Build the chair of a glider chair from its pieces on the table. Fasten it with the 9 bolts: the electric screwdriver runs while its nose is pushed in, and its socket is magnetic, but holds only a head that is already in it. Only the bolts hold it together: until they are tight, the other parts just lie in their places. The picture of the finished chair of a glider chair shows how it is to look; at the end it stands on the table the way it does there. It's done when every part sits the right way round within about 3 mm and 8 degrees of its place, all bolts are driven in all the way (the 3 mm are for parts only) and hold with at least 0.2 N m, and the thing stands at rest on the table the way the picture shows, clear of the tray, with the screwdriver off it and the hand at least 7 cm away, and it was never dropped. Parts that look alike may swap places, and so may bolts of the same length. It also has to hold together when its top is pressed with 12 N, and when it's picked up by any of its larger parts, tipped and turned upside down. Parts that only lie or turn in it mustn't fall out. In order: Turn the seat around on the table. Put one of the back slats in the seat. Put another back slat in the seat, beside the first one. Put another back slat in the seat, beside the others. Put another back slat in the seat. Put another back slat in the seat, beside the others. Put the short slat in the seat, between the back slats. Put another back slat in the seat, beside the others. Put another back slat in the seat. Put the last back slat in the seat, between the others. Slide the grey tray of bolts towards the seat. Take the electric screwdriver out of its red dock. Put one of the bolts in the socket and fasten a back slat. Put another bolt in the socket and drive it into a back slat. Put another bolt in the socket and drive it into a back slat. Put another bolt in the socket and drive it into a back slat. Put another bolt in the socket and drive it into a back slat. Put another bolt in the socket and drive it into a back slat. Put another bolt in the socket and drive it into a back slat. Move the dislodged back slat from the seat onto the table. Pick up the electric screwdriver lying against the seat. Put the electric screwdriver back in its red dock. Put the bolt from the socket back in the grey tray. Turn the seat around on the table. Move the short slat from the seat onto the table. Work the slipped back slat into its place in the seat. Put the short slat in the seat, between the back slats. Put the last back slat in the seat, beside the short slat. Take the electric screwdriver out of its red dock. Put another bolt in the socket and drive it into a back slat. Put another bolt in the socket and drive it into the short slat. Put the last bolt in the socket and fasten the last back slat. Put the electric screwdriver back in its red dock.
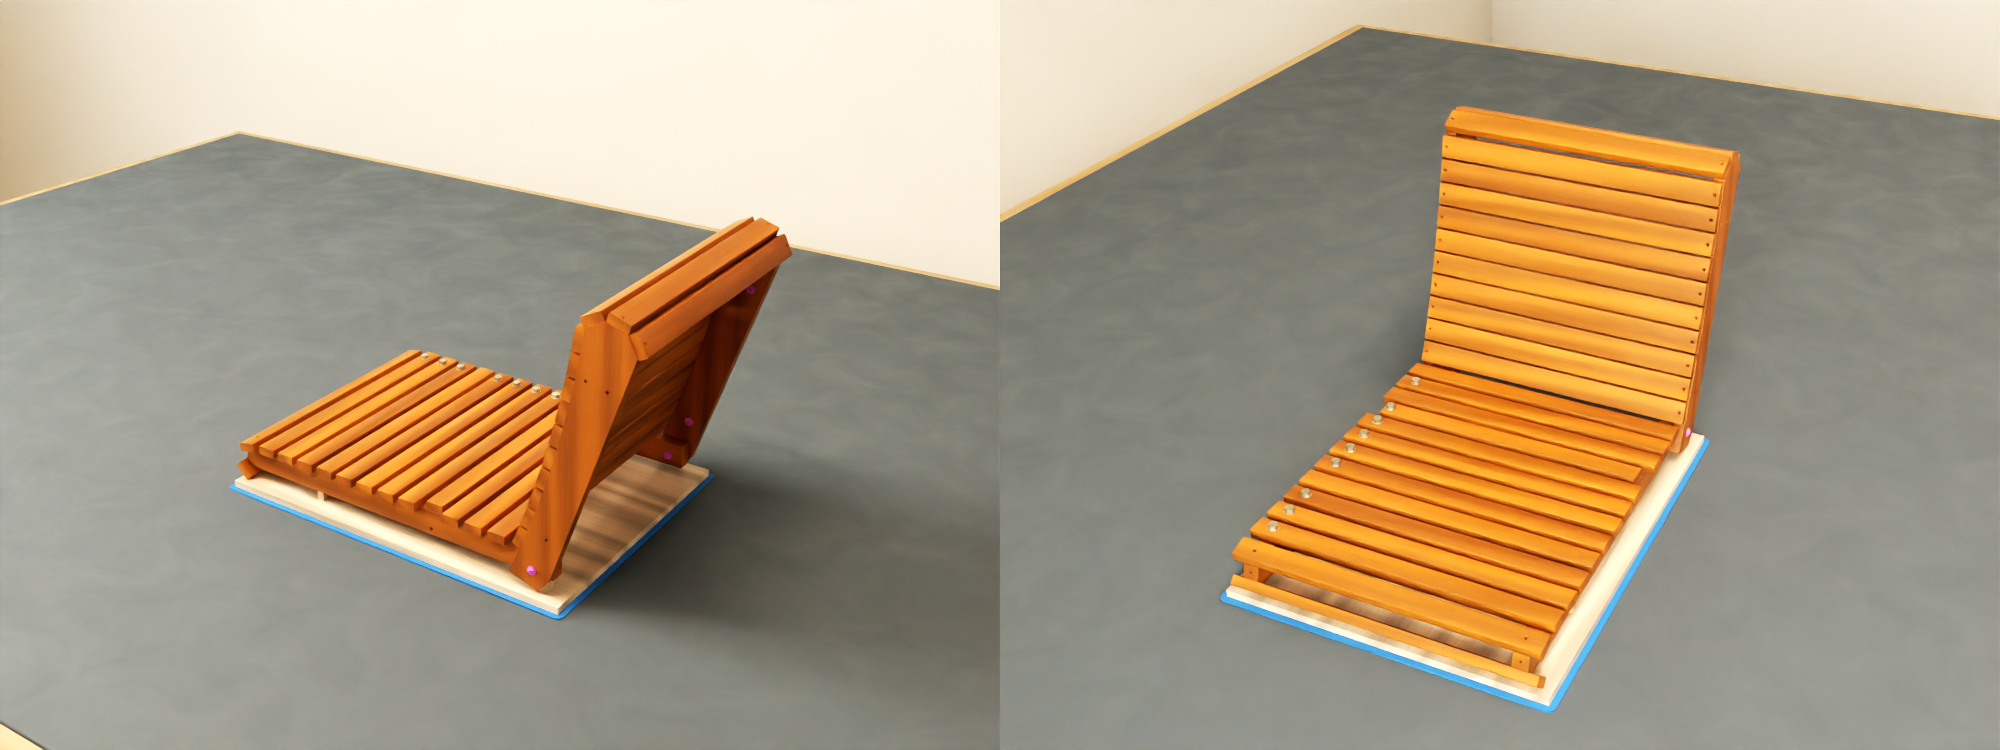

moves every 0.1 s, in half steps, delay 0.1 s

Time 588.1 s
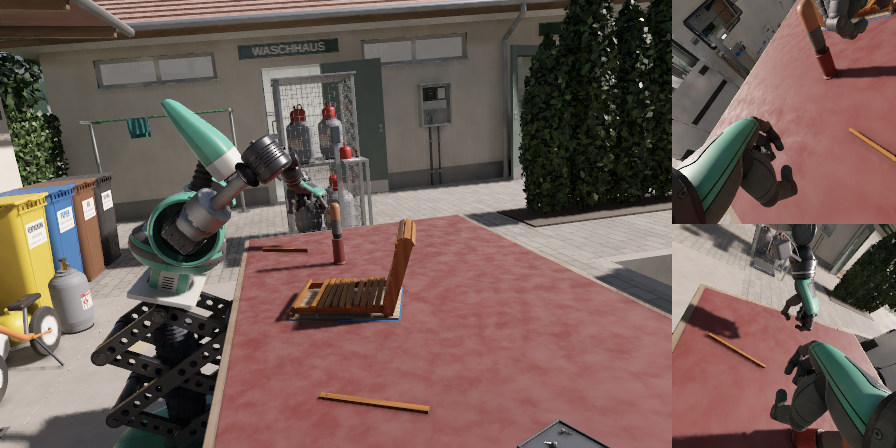C513 R461580642489599503533501594013t517527607i517567608m507543574r490540566l479539560e459522533 L476593691500600500416500554013t517473607i518434608m507456574r490460566l479461559e376558722

R463562586e492500600
R466570578
R472576568e502532580
R479578553500500500500e518556564
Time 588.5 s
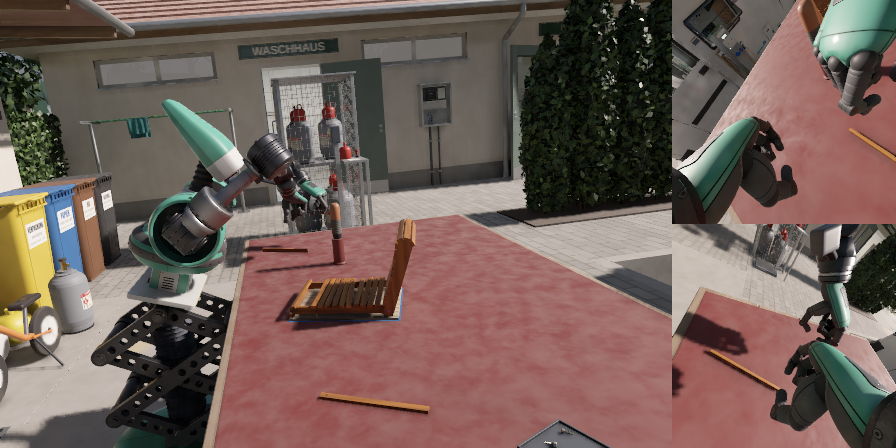C513 R453593660489599503533501594013t517527607i517567608m507543574r490540566l479539560e458522553 L476593691500600500416500554013t517473607i518434608m507456574r490460566l479461559e376558722

R485576538e527570546
R491568528e525568531
R495562516e522564517
R498554506e521556509 Le500502500
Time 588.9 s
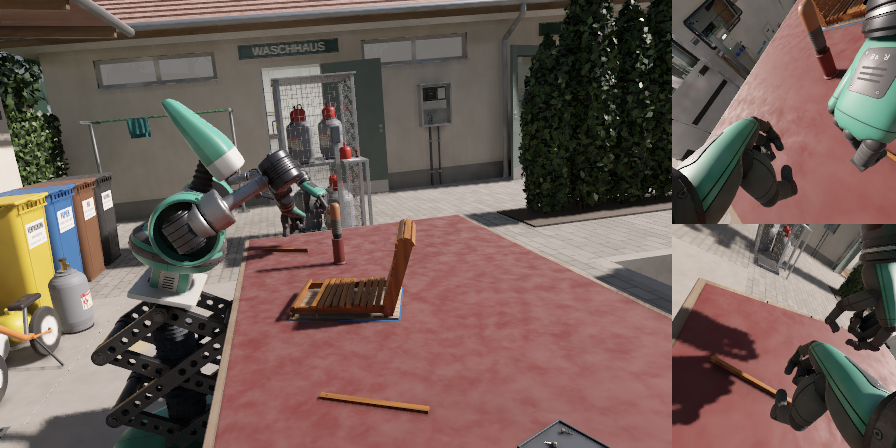C513 R450607669489599503533501594013t517527607i517567608m507543574r490540566l479539560e462534564 L476592692501600500416500554013t517473607i518434608m507456574r490460566l479461559e376558722

R502540501
R502518501e506520499
R495522497 Le502502501
hold
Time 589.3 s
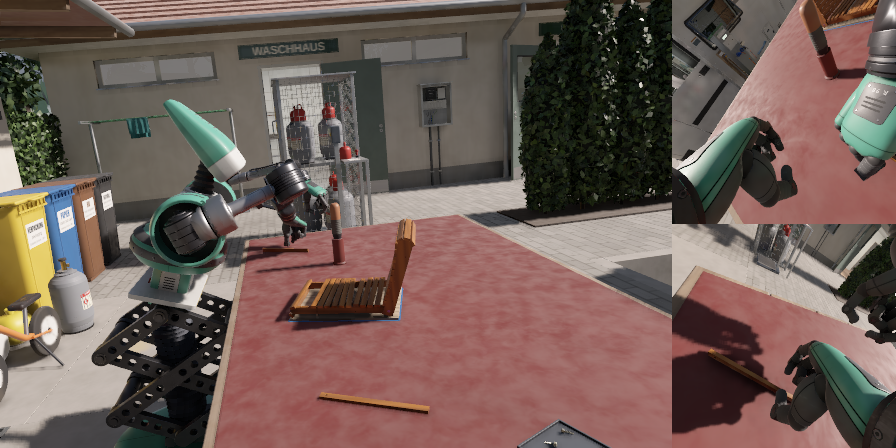C513 R450616669489599503533501594013t517527607i517567608m507543574r490540566l479539560e465543565 L476593691500600500416500554013t517473607i518434608m507456574r490460566l479461559e376558722

R503504499
hold
hold
hold
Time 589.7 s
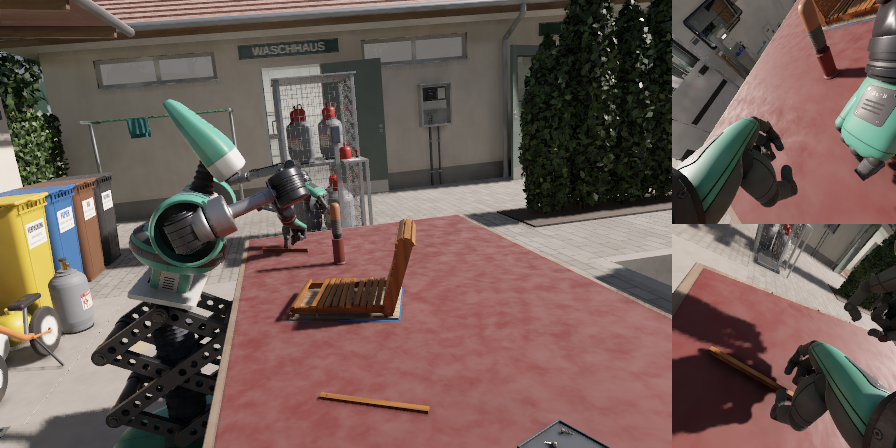C513 R450617670489599503533501594013t517527607i517567608m507543574r490540566l479539560e466545565 L476593692500600500416500554013t517473607i518434608m507456574r490460566l479461559e376558722

hold
hold
hold
hold
